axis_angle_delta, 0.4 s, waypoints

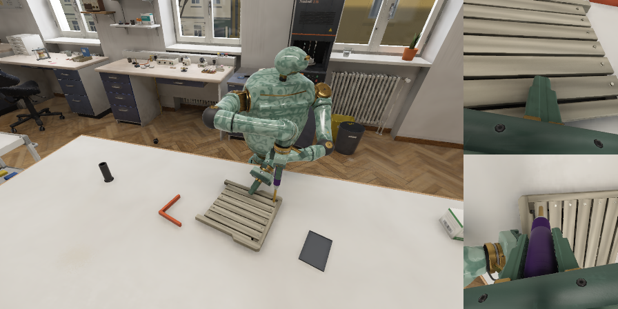R 519 -161 212, 0 1 -100, 86 -52 0, 30. L 436 -247 42, 46 -69 -56, -83 -56 0, 0. Base. Camera 1166 -516 823, -79 18 -58, 22 97 0

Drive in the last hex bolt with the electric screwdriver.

right position: 0.0 0.0 -1.1; rotation: 0.00 0.45 0.89 0.7; gripper: 2.0
left position: 0.0 0.0 -0.6; rotation: 0.88 0.47 0.01 0.9; gripper: 0.0
base: 0.0 0.0 0.0
